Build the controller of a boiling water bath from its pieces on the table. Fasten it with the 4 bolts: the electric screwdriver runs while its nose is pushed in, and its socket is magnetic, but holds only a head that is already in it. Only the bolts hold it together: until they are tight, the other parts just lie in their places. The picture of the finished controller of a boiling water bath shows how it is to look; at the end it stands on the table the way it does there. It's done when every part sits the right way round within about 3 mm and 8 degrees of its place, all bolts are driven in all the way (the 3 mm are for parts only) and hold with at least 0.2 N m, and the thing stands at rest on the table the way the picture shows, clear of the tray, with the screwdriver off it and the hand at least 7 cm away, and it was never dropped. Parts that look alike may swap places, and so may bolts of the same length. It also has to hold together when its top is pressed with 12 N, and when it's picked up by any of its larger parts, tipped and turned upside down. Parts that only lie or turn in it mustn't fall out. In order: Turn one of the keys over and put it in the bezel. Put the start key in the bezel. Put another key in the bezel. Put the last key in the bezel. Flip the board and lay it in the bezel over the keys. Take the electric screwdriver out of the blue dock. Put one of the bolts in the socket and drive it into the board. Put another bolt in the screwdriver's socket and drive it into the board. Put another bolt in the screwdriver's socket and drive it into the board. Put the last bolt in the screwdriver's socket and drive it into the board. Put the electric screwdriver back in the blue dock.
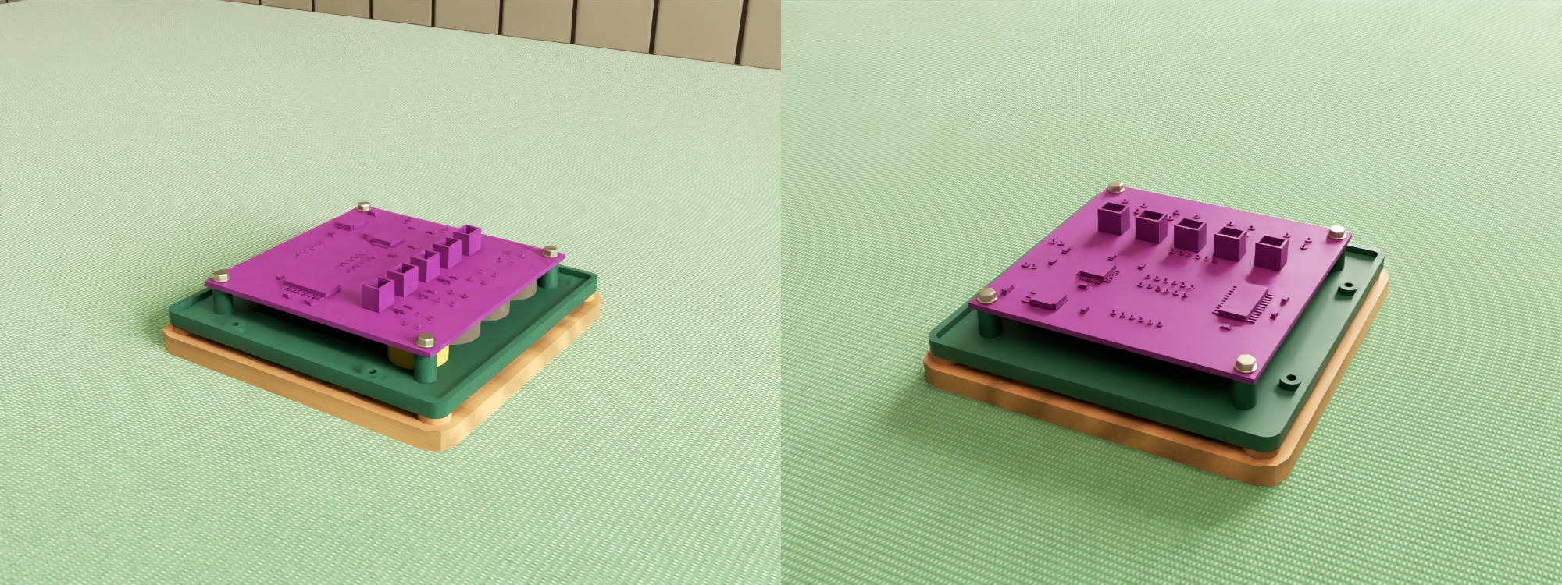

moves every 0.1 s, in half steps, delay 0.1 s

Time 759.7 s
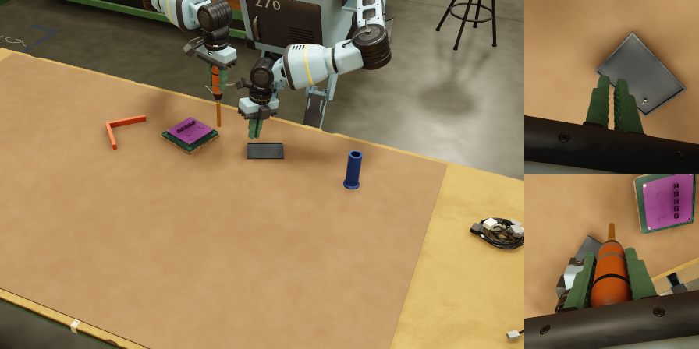C539 R472725626501600500426500567031e425679687 L499770627491599489587514548008e577691625

L570528481461514463500
L557532486469512469500
L542534491478508476500
L526530495486504486500
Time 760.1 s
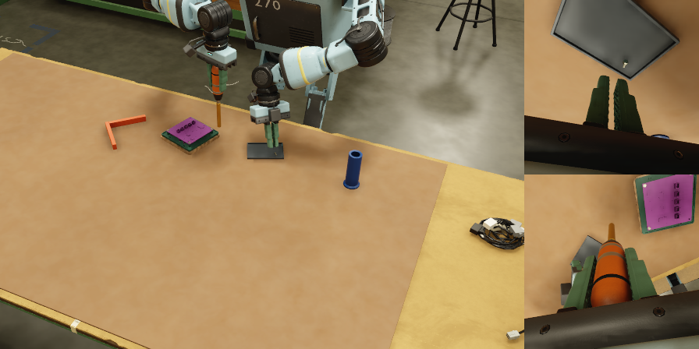C539 R472725626501600500426500567031e425679687 L513776623512592463593503537008e573689626

L514520497
L504512501499500498500
hold
L501502502
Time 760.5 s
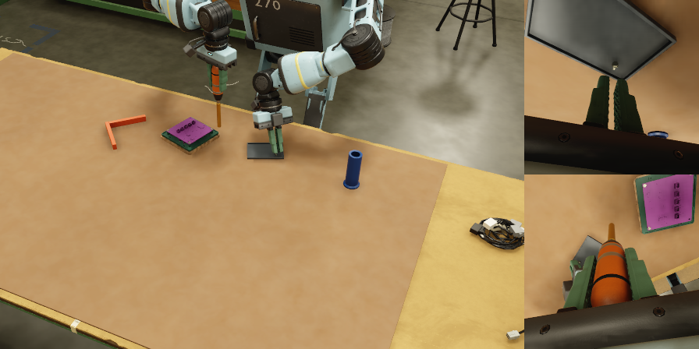C539 R472725626501600500426500567031e425679687 L516780623516590459593500536008e571692626

hold
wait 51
L500502500500498500500
L500508500500496500500
L498510501500494500500
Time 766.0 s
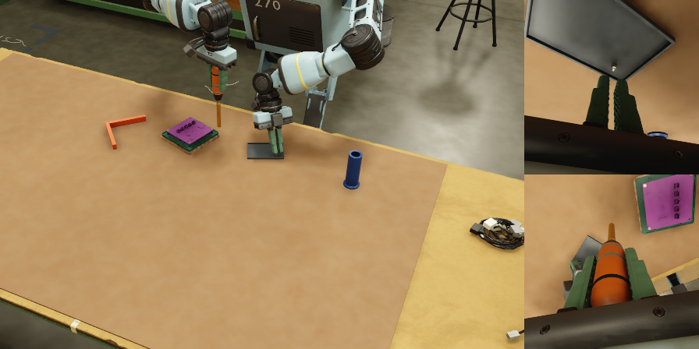C539 R472725626501600500426500567031e425679687 L516780623516590460593500537008e571692626

L497510499500494500500
L497510499500496500500
L500510500
L500510500
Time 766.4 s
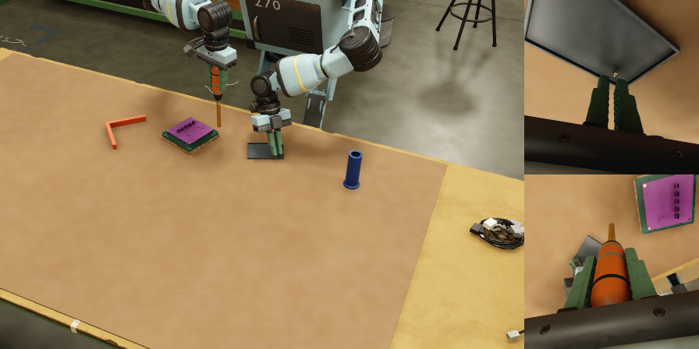C539 R472725626501600500426500567031e425679687 L515782623518590460591500540008e570694627

L499510498
L500500500
L500500500500500500500
hold
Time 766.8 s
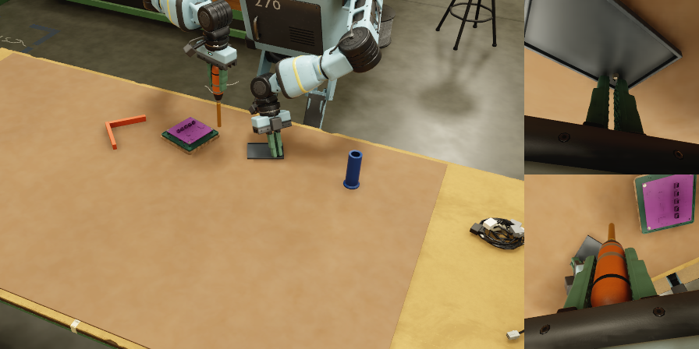C539 R472725626501600500426500567031e425679687 L515783623518590460591500540008e570694627

hold
hold
hold
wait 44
L500500500500500500492
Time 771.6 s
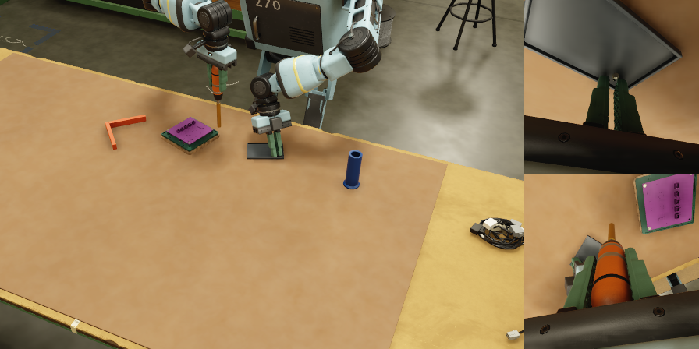C539 R472725626501600500426500567031e425679687 L515784622518590460591500541008e569694627

hold
hold
hold
L500496500
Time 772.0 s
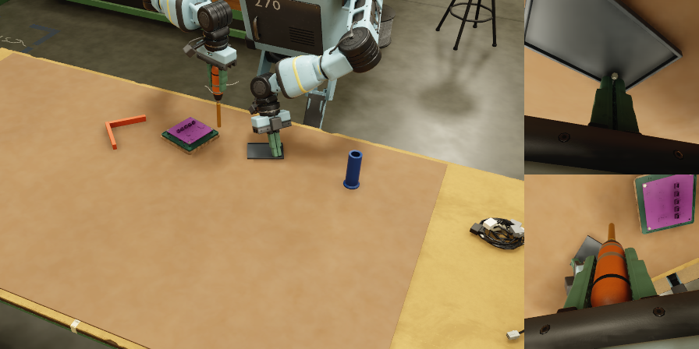C539 R472725626501600500426500567031e425679687 L515783622518590460591500541002e569694627

L497490499
L492480496503498503500
L484472497510496509500
L473470497519494518500
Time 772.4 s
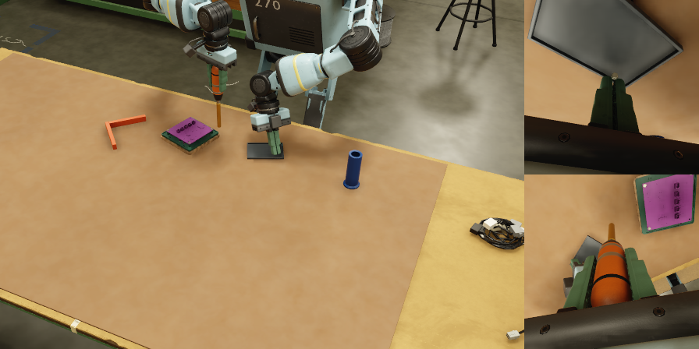C539 R472725626501600500426500567031e425679687 L514780622517591462591501541002e570693627

L462476495529490528500
L450482493536488536500
L440488494544486539500
L433492497549484542500
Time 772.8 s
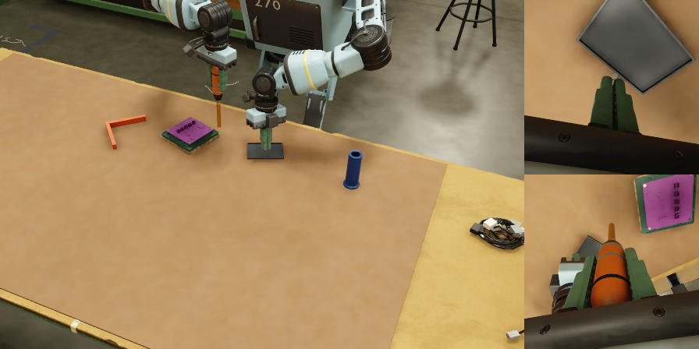C539 R472725626501600500426500567031e425679687 L505775621498599485586510550002e577692626

L427492499552482543500
L424494502554482542500
L425498504557484541500
L428500512556486537500
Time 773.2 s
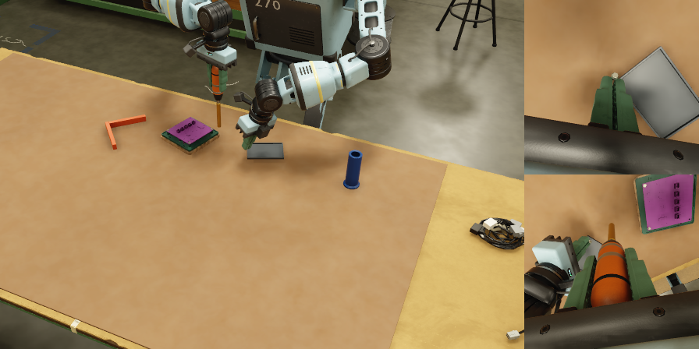C539 R472725626501600500426500567031e425679687 L489774621467592521575512565002e579700627

L431500516555486533500
L439500520546490528500
L450500520535494521500
L462498518521496511500
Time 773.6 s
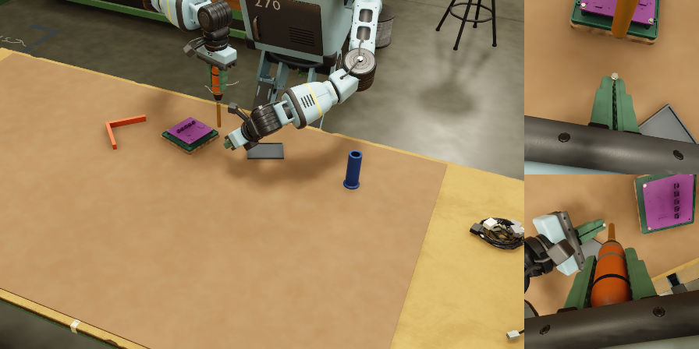C539 R472725626501600500426500567031e425679687 L475774624446569548567502574002e571713633

L478500515508498505500
L490500508
hold
hold
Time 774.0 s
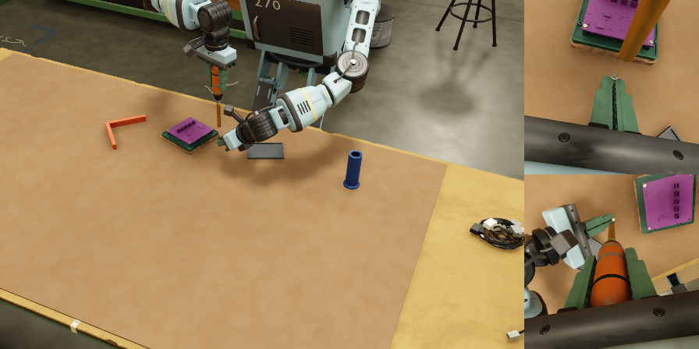C539 R472725626501600500426500567031e425679687 L471774626442564551566500575002e567717636

hold
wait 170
R500502500500504500500
R498516501500512500500
R497530503500520500500
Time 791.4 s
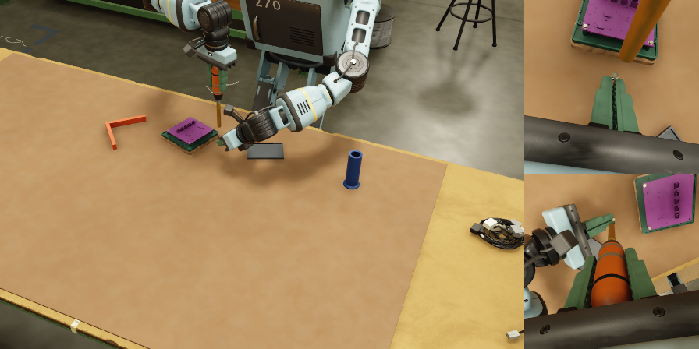C539 R472725626501600500427500568031e425679687 L471774626442564551567500575002e567717636

R495540504500526500500
R495540504500526500500
R496528501
R500514500500504500500
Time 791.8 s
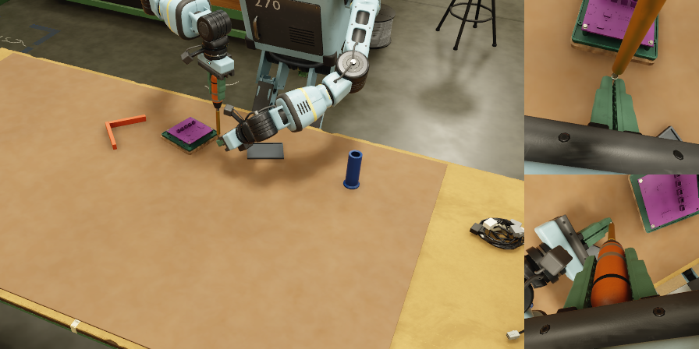C539 R471733627501600500439500579031e424683688 L471774626442564551567500575002e567717636

hold
hold
hold
hold
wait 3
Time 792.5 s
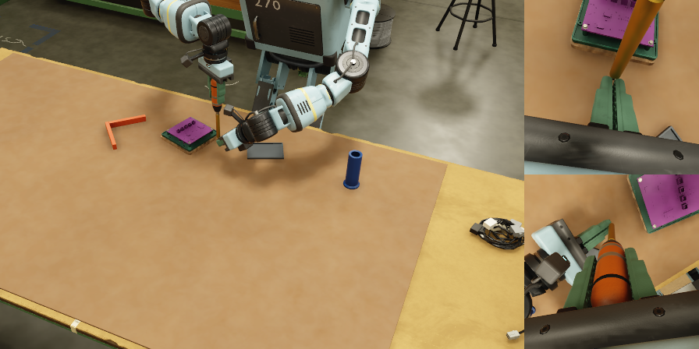C539 R471735626501600500441500580031e424685688 L471774626442564551567500575002e567717635

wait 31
R500498500500502500500
hold
R500500500
R500500500500502500500
R500500500500506500500
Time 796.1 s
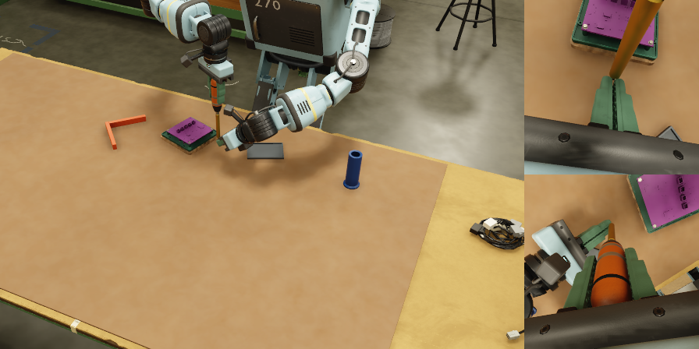C539 R471735626501600500441500581031e424685688 L471774626442564551567500575002e567717636

R500500500500508500500
R501500502500506500500
R501500502500506500500
R498500501500506500500
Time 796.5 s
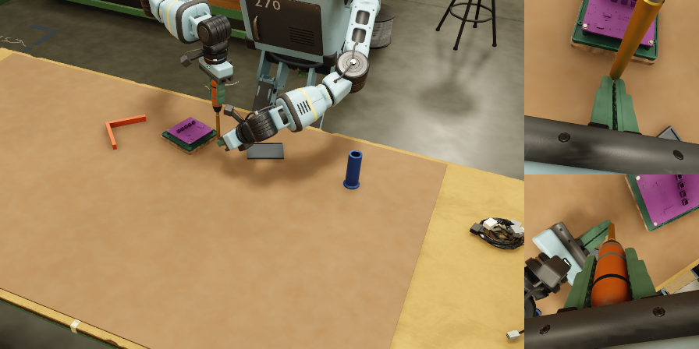C539 R471736627501600500445500584031e424685688 L471774626442564551567500575002e567717636

R498500501500508500500
R498500501500508500500
R500500500500506500500
R500500500501506502500 L500498500
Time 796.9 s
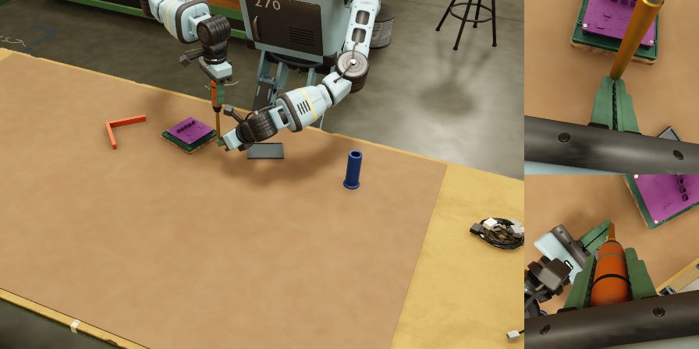C539 R471736627501600500450501587031e423685688 L471774626442564551566500575002e567717636

R502500499501508502500
R502500499500508500500
R500500500500510500500
R500500500500512500500
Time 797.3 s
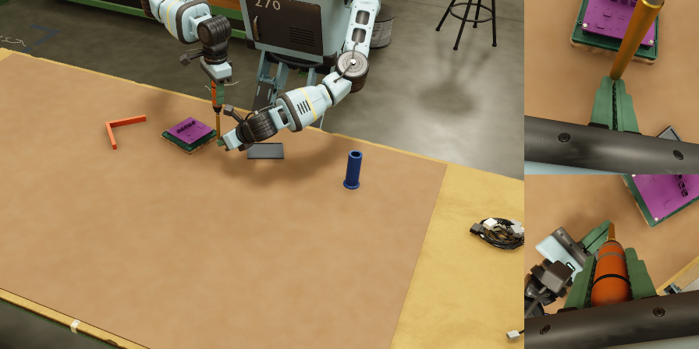C539 R471736626501600500455500589031e424685688 L471774626443564551567500575002e567717636

R500500500500512500500
R500500500500514500500
hold
hold
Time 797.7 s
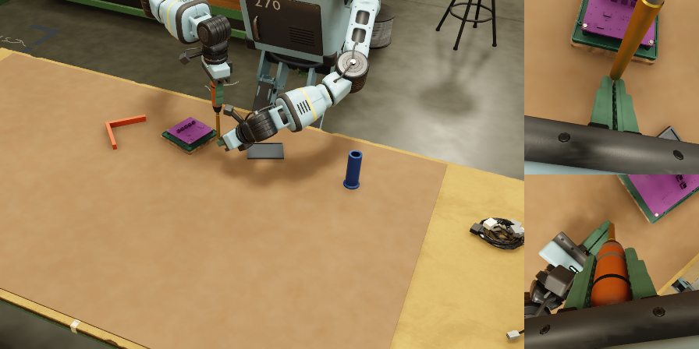C539 R471736626501600500464500593031e424685688 L471774626443564551567500575002e567717635

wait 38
R500500500498496501500
R500500500498488501500
R499500498500484500500
R499500498500482500500
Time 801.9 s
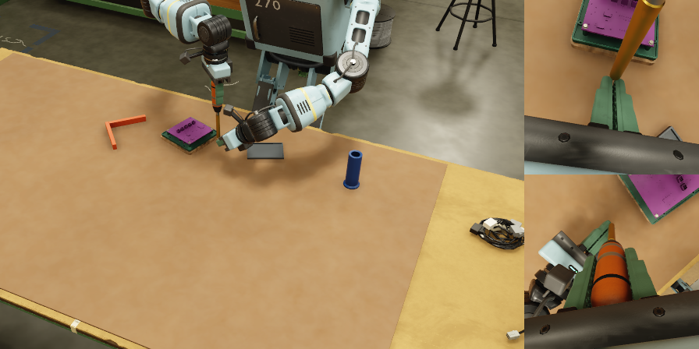C539 R471736626501600500460500592031e424685688 L471774626442564551566500575002e567717635

R500500500500482500500
R500498500498482501500
R500500500498482501500
R500500500500484500500
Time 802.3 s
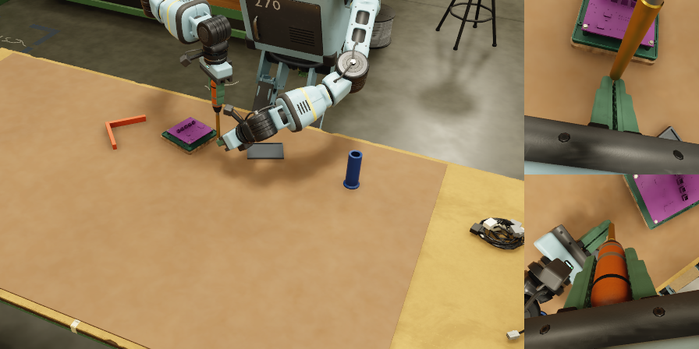C539 R471736626501600500448500586031e424685688 L471774626442564551566500575002e567717635

R500500500500490500500
hold
hold
hold
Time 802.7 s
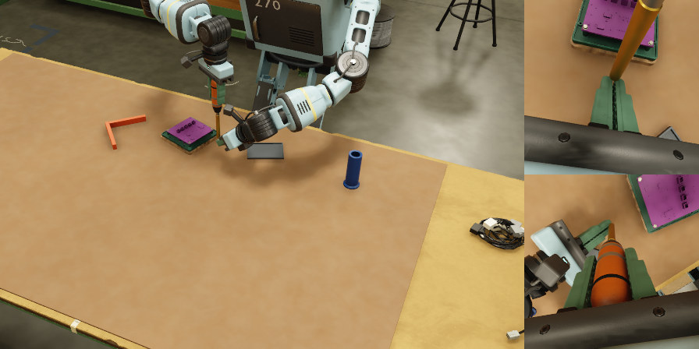C539 R471736626501600500442500581031e424685688 L471773626442564551566500575002e567717635

hold
hold
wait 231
L500500500500500500514
L500500500500500500510
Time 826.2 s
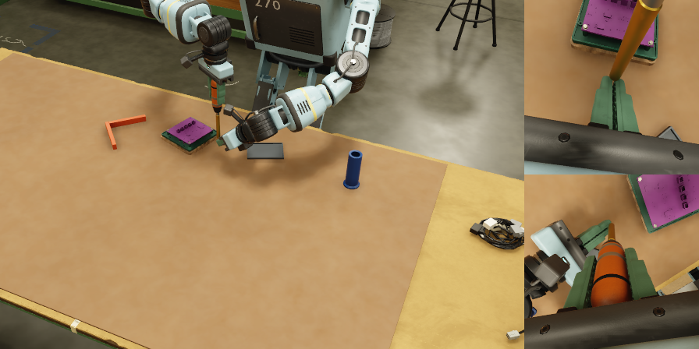C539 R471736626501600500442500581031e424685688 L471773626442564551566500575002e567717635

hold
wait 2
R498496501
R497492503 L501500502
R491488510500498500500
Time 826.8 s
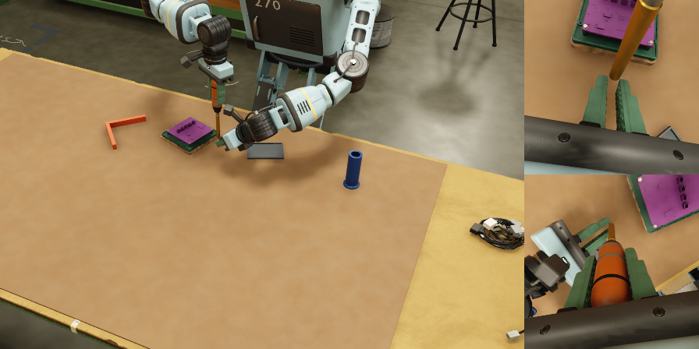C539 R471736626501600500442500581031e424685688 L471773626442564551566500575012e567717635

R483486519
R475488530500498500500 L500502500
R466492542500496500500
R462496554500492500500 L499502503
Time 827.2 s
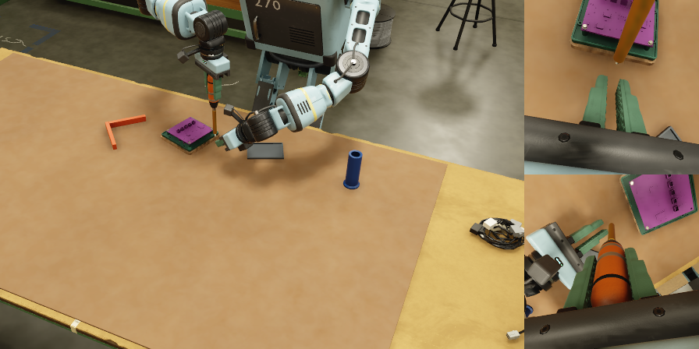C539 R467734630500600500441500581031e419684691 L471774626442564551566500575012e567717635

R463500562500490500500 L496500506500500500503
R463502567502488499500 L488500513503500501500
R465504566502488499500 L479498525503500501494
R464506564500490500500 L467496538503500503500
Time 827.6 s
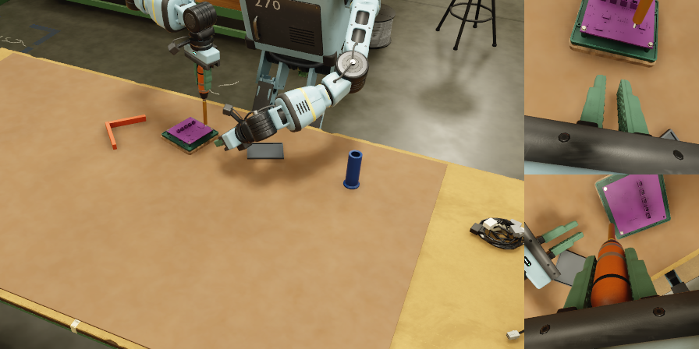C539 R459734643501600500435501576031e408685701 L470774627442563551566500575015e566717636

R464508564500490500500 L456494548504500505492
R463512562502490499500 L448494557504500505500
R465516555502490499500 L443494561504500505500
R472518546501492502500 L445498558504500505500
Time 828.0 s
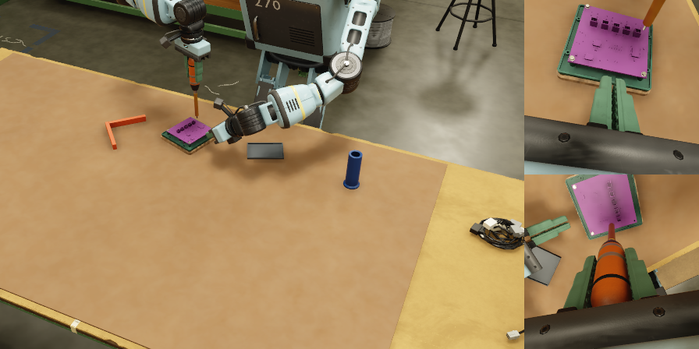C539 R451736657501600500430501571031e398686714 L461773637441560553567500575003e562719638

R479520535501494502500 L450502555504498505500
R487516524 L458508543504498505500
R492512514 L469512532503500503500
R496506506 L480512520
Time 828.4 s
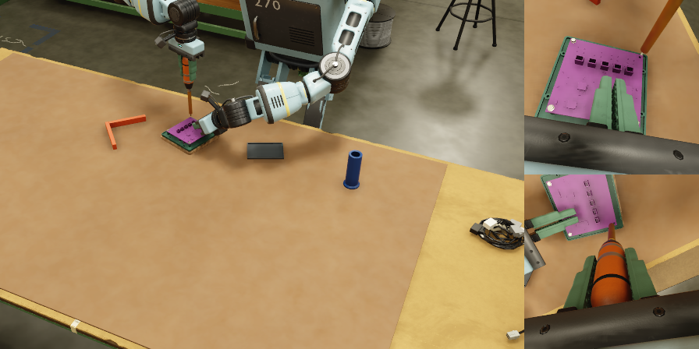C539 R446740665500600500426500568031e394688722 L450773649438557555566500575003e555722642

L489510510
hold
R502498499
hold
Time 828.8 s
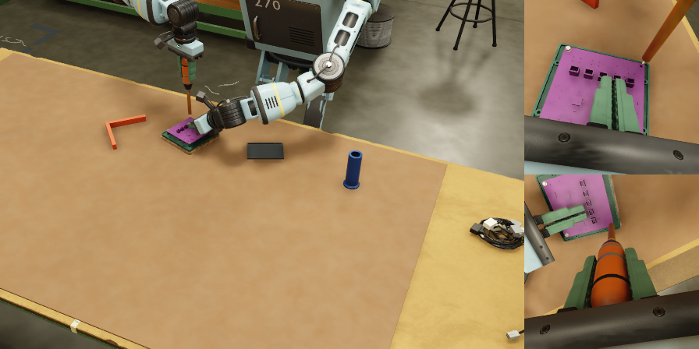C539 R446741666500600500426500568031e393689722 L447775651438556555566500575003e552723645

L500500500
hold
hold
hold
hold
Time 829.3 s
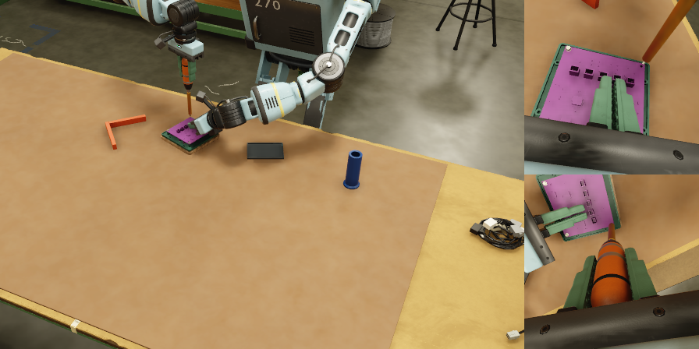C539 R446741666500600500426500568031e393689722 L447775651438556555566500575003e552723645

hold
hold
hold
hold
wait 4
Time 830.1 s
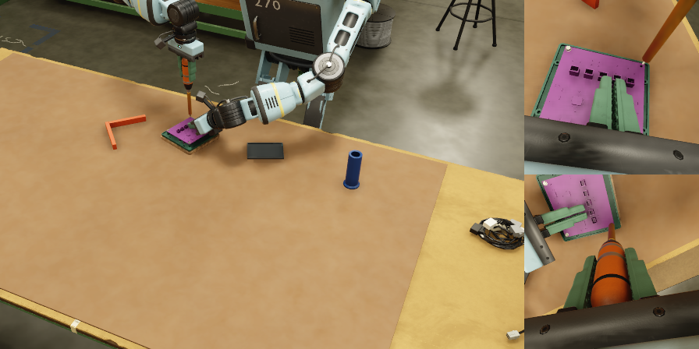C539 R446741666500600500426500568031e393689722 L447775651438556555566500575003e552723645

hold
hold
hold
hold
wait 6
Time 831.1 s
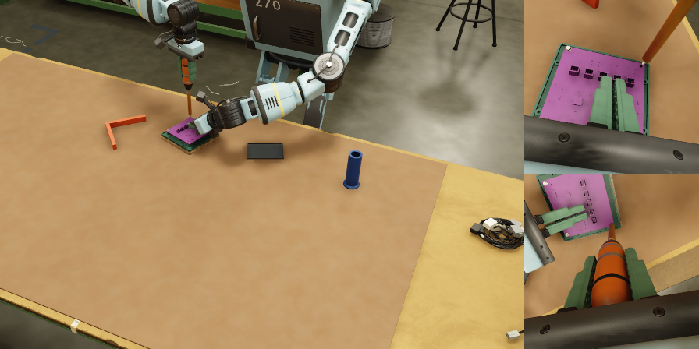C539 R446741666500600500426500568031e393689722 L447775651438556555566500575003e552723645

hold
hold
hold
hold
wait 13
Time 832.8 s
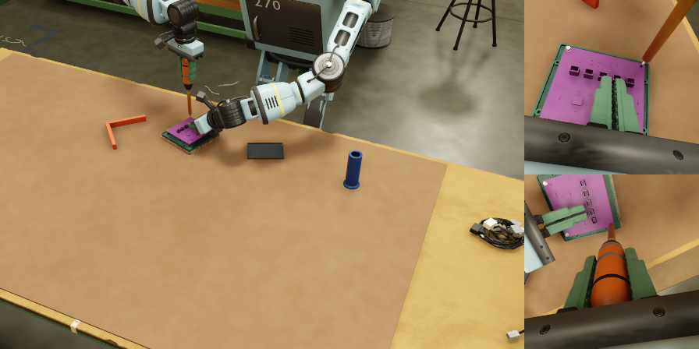C539 R446741666500600500426500568031e393689722 L447775651438556555566500575003e552723645

hold
hold
hold
hold
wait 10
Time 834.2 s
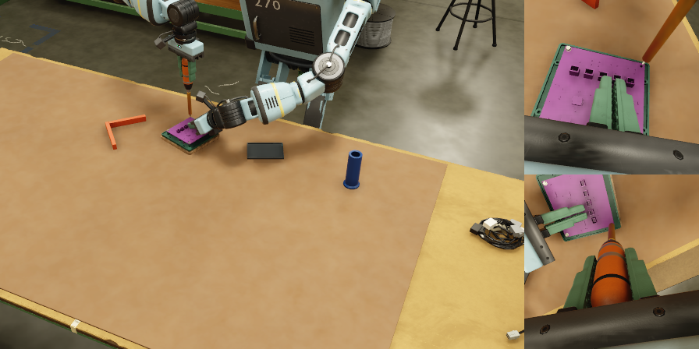C539 R446741666500600500426500568031e393689722 L447775651438556555566500575003e552723645

hold
hold
hold
hold
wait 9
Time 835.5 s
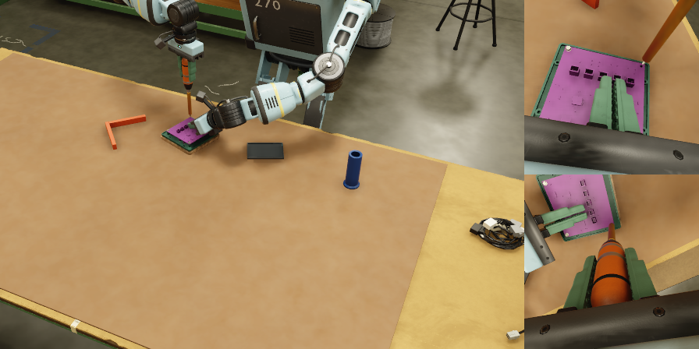C539 R446741666500600500426500568031e393689722 L447775651438556555566500575003e552723645

hold
hold
hold
hold
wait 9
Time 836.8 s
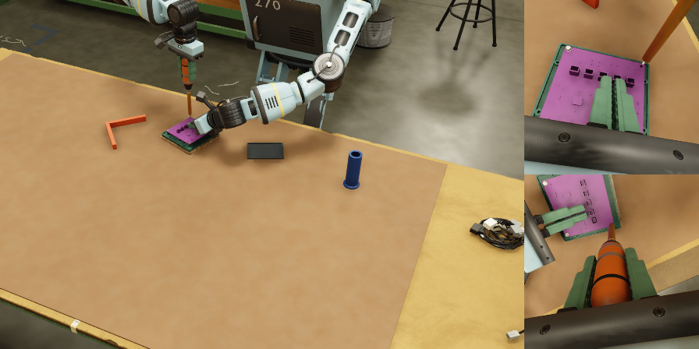C539 R446741666500600500426500568031e393689722 L447775651438556555566500575003e552723645

hold
hold
hold
hold
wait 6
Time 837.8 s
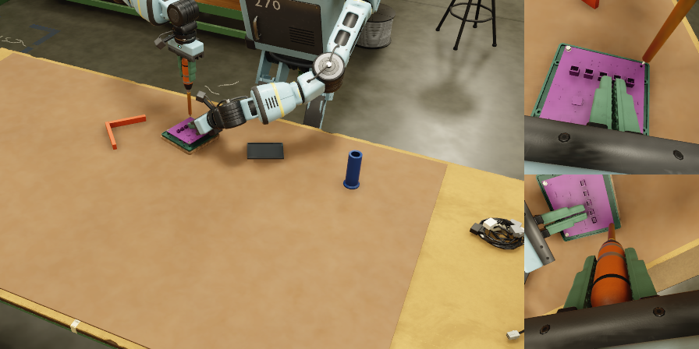C539 R446741666500600500426500568031e393689722 L447775651438556555566500575003e552723645

hold
hold
hold
hold
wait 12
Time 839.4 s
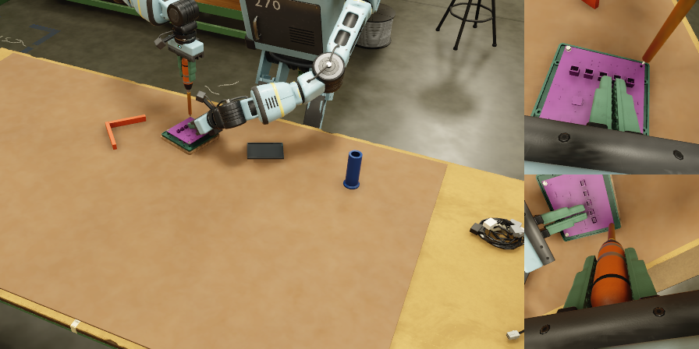C539 R446741666500600500426500568031e393689722 L447775651438556555566500575003e552723645

hold
hold
hold
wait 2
R500502500
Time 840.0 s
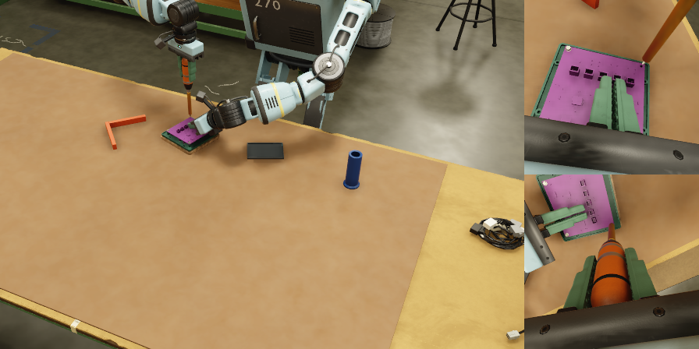C539 R446741666500600500426500568031e393689722 L447775651438556555566500575003e552723645

R500504500
R500506500
R500504500
R500502500
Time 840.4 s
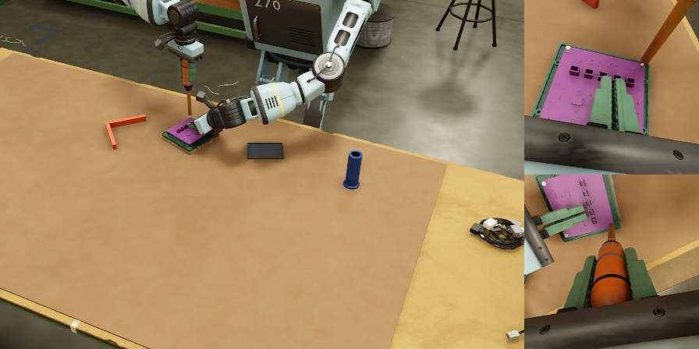C539 R446742666500600500426500568031e393689722 L447775651438556555566500575003e552723645

R502500499
hold
R501500502
hold
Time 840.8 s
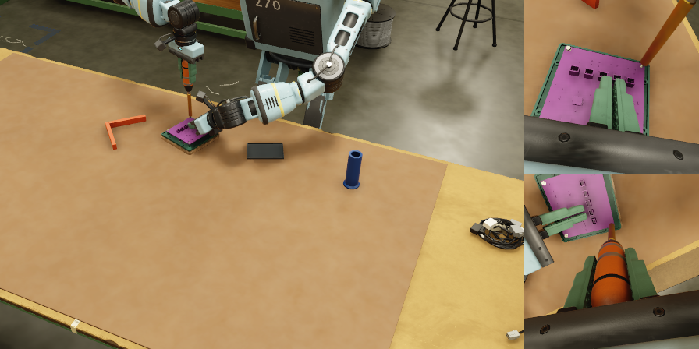C539 R446742666500600500426500568031e394689722 L447775651438556555566500575003e552723645

R498498501
R497498499
hold
R501500497
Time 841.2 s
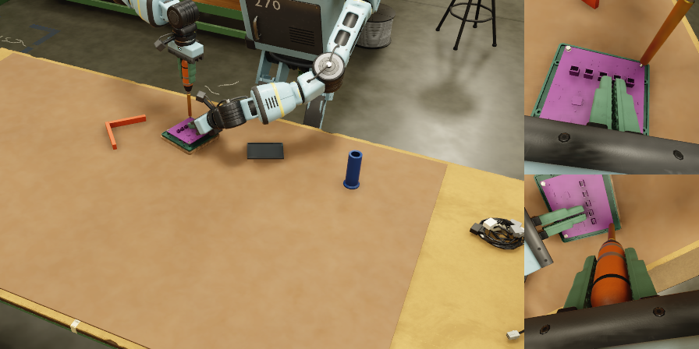C539 R446742666500600500426500568031e393689723 L447775651438556555566500575003e552723645

R501500497500498500500
R502500499
R501498502
R501498504
